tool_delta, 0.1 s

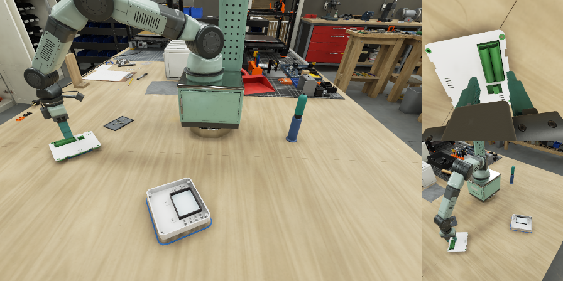R -560 472 726, 1 100 0, -64 1 77, 45. Camera 534, 1 57 82, 100 -2 0

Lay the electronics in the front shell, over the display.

R501499502500500500500
